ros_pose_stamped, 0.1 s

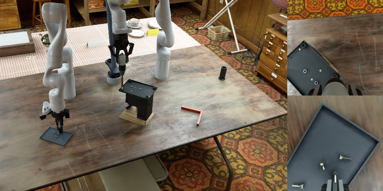R 401 -451 39, 0 0 -100, -98 21 0, 6. L 378 -94 387, 31 -3 -95, -9 -100 0, 36. Camera 1738 -632 1211, -73 36 -58, 41 91 5
right_pose: {position: {x: 0.4013, y: -0.4512, z: 0.0385}, orientation: {x: 0.627, y: -0.779, z: 0.002, w: 0.000}}
right_gripper: {position: 0.0060}
left_pose: {position: {x: 0.3775, y: -0.0941, z: 0.3867}, orientation: {x: 0.987, y: -0.044, z: 0.157, w: 0.006}}
left_gripper: {position: 0.0361}

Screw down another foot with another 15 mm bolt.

right_pose: {position: {x: 0.4013, y: -0.4512, z: 0.0325}, orientation: {x: 0.631, y: -0.776, z: 0.003, w: 0.000}}
right_gripper: {position: 0.0080}
left_pose: {position: {x: 0.3776, y: -0.0951, z: 0.3837}, orientation: {x: 0.987, y: -0.045, z: 0.157, w: 0.006}}
left_gripper: {position: 0.0003}
